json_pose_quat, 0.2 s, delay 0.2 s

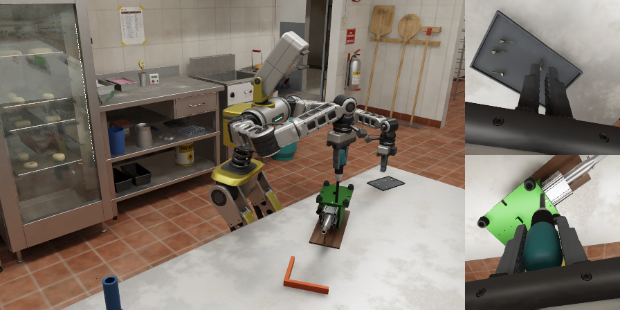R 454 -236 267, 1 0 -100, -27 -96 0, 35. L 516 307 63, 0 -1 -100, 11 99 -1, 8. Base. Camera 799 -1554 798, -47 81 -35, 86 51 -1
{"right": {"position": [0.454, -0.236, 0.267], "rotation": [0.000, -0.991, 0.136, -0.004], "gripper": 0.035}, "left": {"position": [0.516, 0.307, 0.063], "rotation": [0.002, 0.057, 0.998, -0.003], "gripper": 0.008}, "base": [0.000, 0.000, 0.000]}

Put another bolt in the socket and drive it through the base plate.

{"right": {"position": [0.454, -0.236, 0.262], "rotation": [0.000, -0.991, 0.135, 0.000], "gripper": 0.025}, "left": {"position": [0.517, 0.307, 0.063], "gripper": 0.009}}
